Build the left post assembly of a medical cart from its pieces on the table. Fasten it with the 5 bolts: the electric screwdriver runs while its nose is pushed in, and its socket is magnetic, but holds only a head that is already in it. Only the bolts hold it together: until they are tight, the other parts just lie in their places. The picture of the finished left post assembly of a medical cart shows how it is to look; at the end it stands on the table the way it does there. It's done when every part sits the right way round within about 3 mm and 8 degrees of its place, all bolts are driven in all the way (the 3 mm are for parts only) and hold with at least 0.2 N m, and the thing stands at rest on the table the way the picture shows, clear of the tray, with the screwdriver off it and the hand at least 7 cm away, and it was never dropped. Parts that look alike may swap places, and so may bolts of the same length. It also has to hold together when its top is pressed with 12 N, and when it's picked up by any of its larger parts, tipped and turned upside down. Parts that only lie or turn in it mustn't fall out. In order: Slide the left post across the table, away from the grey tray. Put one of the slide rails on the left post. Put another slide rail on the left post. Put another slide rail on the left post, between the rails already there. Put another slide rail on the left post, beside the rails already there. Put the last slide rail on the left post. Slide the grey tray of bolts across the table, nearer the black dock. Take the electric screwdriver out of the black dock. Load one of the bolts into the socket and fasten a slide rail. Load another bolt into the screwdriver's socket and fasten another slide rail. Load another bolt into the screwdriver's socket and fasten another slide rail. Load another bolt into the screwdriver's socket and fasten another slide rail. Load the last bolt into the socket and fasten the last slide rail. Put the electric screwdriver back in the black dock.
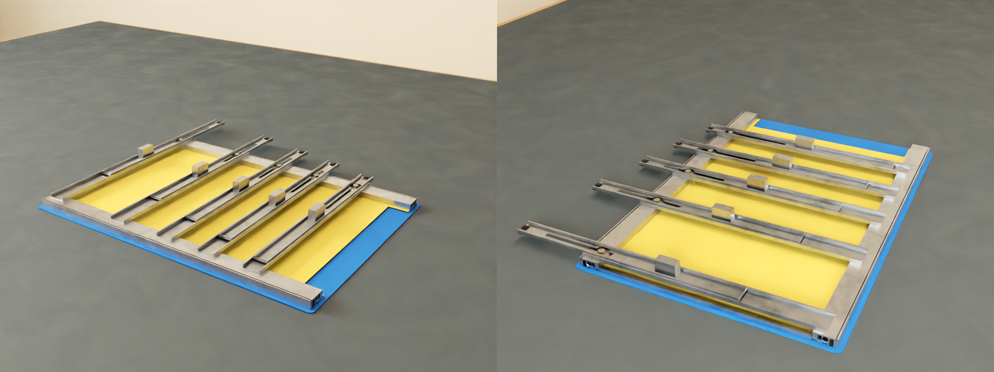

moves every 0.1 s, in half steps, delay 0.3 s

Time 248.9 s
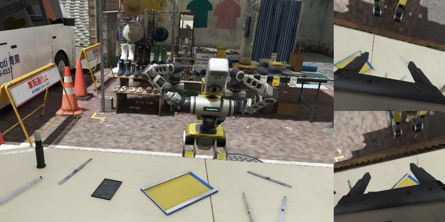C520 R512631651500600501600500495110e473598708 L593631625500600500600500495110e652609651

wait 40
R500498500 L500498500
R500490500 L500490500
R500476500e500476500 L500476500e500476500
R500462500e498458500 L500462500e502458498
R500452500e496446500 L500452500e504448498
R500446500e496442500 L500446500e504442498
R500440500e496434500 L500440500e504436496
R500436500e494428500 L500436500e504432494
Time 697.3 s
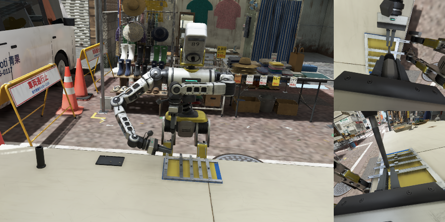C520 R511686609597525498498501400007e429640668 L512648610499600500514500599030e582594625

L500484498
L500486498
L500490500
L500494502
hold
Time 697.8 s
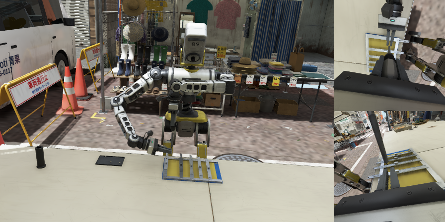C520 R511686609597525498498501400007e429640668 L511644609499600500514500599030e582592625

hold
hold
hold
hold
hold
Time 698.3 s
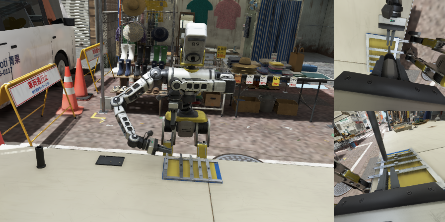C520 R511686609597525498498501400007e429640668 L511643609499600500514500599030e582592625

L500498500
hold
hold
hold
hold
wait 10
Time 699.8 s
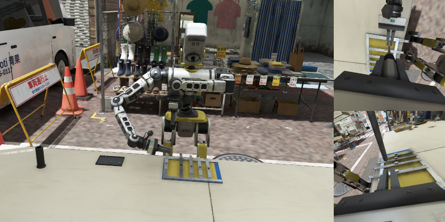C520 R511686609597525498498501400007e429640668 L511643609499600500514500599030e582592626

hold
hold
hold
hold
hold
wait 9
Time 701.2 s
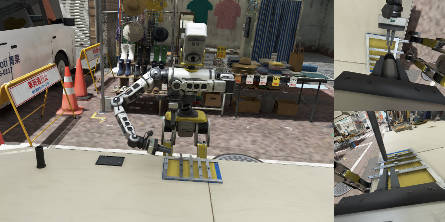C520 R511686609597525498498501400007e429640668 L511643609499600500514500599030e582592625

hold
hold
hold
hold
hold
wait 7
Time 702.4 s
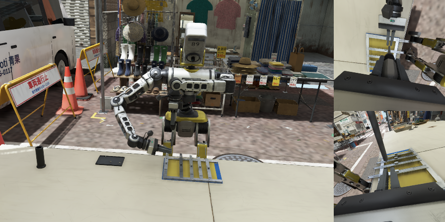C520 R511686609597525498498501400007e429640668 L511643609499600500514500599030e582592625

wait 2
R496500500 L502498500500502500500
R486500502 L506498504500508500500
R474498503502502502500 L512498508500518500500
R458492503506504504500 L518498513500530500500
R446490500514506508500 L523498517500542500500
R436494502525510515500 L527500523500554500500
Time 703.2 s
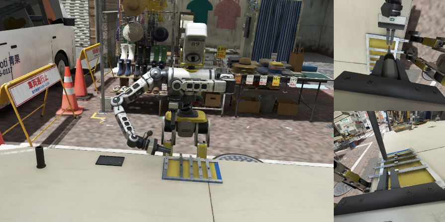C520 R509686610597525498497501400007e427639669 L512643610499600500518500598030e584592625

R432500504535514521500 L529502523500562500500
R432504506543518528500 L531508523502566500500
R434508506547522532506 L529516521502566498500
R436510504549526534500 L523524517500566500500
R436512504549530534500 L520528515500566500500
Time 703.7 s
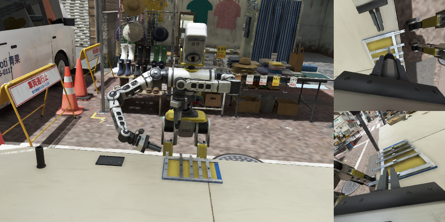C520 R491685610591542496484526405007e420628673 L520644616499600501566500575030e592593624

R436510504547534534500 L520532511500566500500
R436508504543538534500 L518536511500564500500
R436508506541540533500 L516540511500556500500
R436508506539542533500 L512540510500544498500
R436508506535544533500 L508534506500532498500
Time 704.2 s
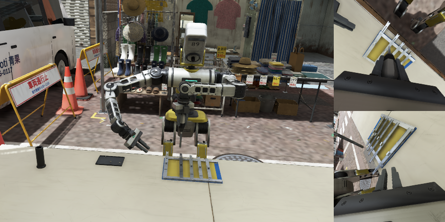C520 R475688611574567497451551429013e415618675 L525652619500600501596500528030e598598624

R434506504533548535500 L506526502500520500500
R434506506529550535500 L504518500500510500500
R432504506525550535500 L500510500
R434506504523552533500
R436508502519554533500e500486496
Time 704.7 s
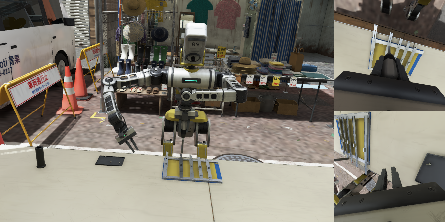C520 R458690613547588498414545475013e413612678 L528661621500600501600500496030e600603624

R436508502515554535500
R440508500511552532500
R448514502509544528500
R458518505507534522500
R472522505504522514500
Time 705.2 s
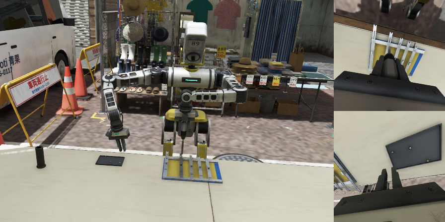C520 R438692614513599499406512532013e413609678 L528662621500600501600500495030e600603624

R484522503502512508500
R494518502502506504500
R500514502
hold
R502502500
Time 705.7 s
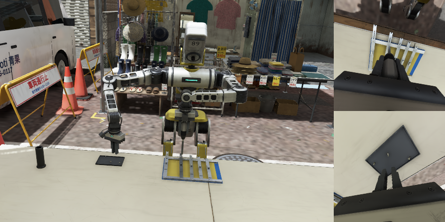C520 R431697615500600502413500549013e414610676 L528662621500600501600500495030e599603624

hold
hold
hold
hold
hold
hold
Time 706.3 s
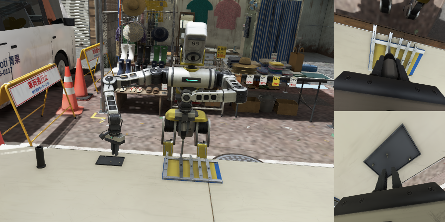C520 R431698615500600502413499550013e414611675 L528662621500600501600500495030e600603624

hold
hold
hold
hold
hold
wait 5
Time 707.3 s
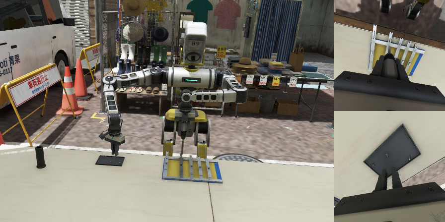C520 R431698615500600502413499550013e414611675 L528662621500600501600500495030e600603624

hold
hold
hold
hold
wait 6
R498500498500500500503 L500500500
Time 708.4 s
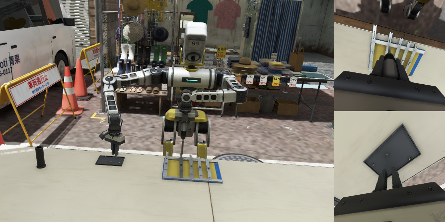C520 R431698615500600502413499550013e414611675 L528662621500600501600500495030e600603624

R498502496500500500503 L500502500
R496506494500500500493 L500506500
R492510488 L500510500
R491514482498502500500 L498514500
R489518482 L498516500
R489518484500502500500 L498514500
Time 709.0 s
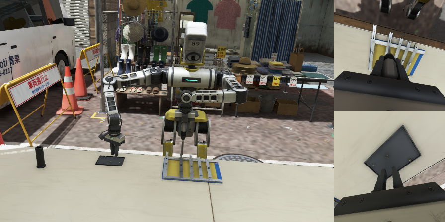C520 R431699614500600502413499550008e415611674 L528663621500600501600500495030e599604624

R490518490 L498510500500500502500
R494516494 L498508500
R496512498 L498504500
R498510498 L498502500
R498508498
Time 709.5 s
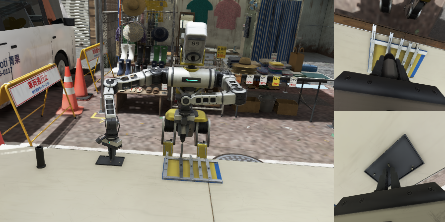C520 R428704610500600502414499551009e417614670 L527667621500600501600500495030e599606624

hold
hold
hold
hold
hold
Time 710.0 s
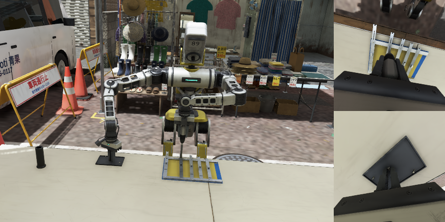C520 R428706609500600502414499551009e417615670 L527668621500600501600500495030e599606624

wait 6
R500502500
R500506502
R500506502
R500506500
R500510500
R500500500
hold
hold
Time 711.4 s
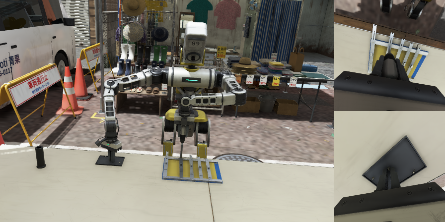C520 R428706609500600501414500551008e417615669 L527668621500600501600500495030e599606624

hold
hold
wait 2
R500500500500500500491
hold
hold
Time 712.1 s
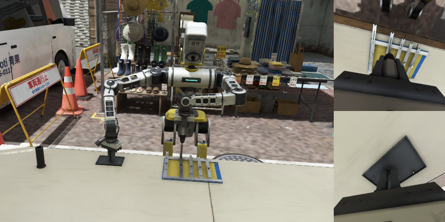C520 R428706609500600502414499551009e417615670 L527668621500600501600500495030e599606624

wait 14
L502498500
hold
hold
hold
hold
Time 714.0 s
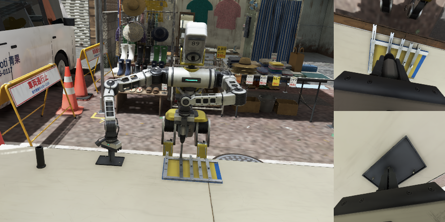C520 R428706609500600502414499551002e417615670 L527668621500600501600500495030e599606624

hold
hold
hold
hold
hold
hold
hold
L502498502
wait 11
L500502502
L500504502
L500504500
L500504500
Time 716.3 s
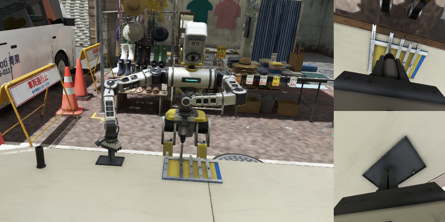C520 R428706609500600502414499551002e417615670 L527668621500600501600500495030e599606624

L500506500
L500498500
hold
hold
hold
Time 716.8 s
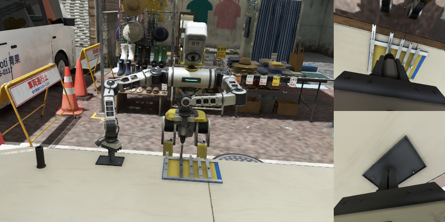C520 R428706609500600502414499551002e417615670 L527669622500600501600500495030e599606624

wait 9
L500496498
L500494498
hold
hold
hold
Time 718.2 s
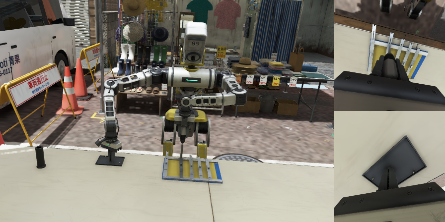C520 R428706609500600502414499551002e417615670 L527668621500600501600500495030e599606624

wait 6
L498500500
L498502500
L500502500
L500504500
L500504500
L500504500
L502504502
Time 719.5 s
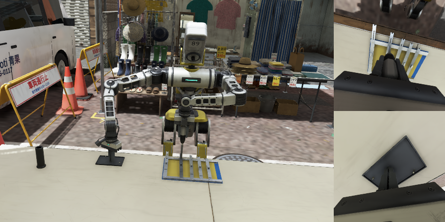C520 R428706609500600502414499551002e417615670 L527669621500600501600500495030e599606624

L502504502
L500498500
hold
L500498500
hold
